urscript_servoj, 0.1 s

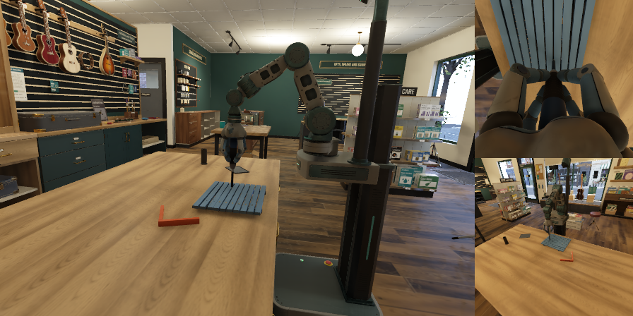R joints -71 72 17 114 0 48 46, 465 154 162, 1 0 -100, 69 -73 0, 25, tips 0 -23 156, 22 0 156, 0 21 155, -22 0 156. Torso joints 594. Base. Camera 289 1224 398, 14 -97 -21, -99 -15 4
servoj([-1.2445, 1.2599, 0.2982, 1.9964, -0.0081, 0.8389, 0.7980])
rq_move(216)
set_thumb([0.000, -0.023, 0.156])
set_index([0.022, 0.000, 0.156])
set_middle([0.000, 0.021, 0.155])
set_ring([-0.022, 0.000, 0.156])
set_torso([0.594])
set_base([0.000, 0.000, 0.0000])

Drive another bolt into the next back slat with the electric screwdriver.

servoj([-1.2431, 1.2576, 0.3075, 1.9968, -0.0081, 0.8310, 0.7988])
rq_move(239)
set_thumb([0.001, -0.009, 0.149])
set_index([-0.006, 0.002, 0.139])
set_middle([0.005, -0.003, 0.141])
set_ring([0.004, 0.002, 0.141])
set_base([0.000, 0.000, -0.0003])
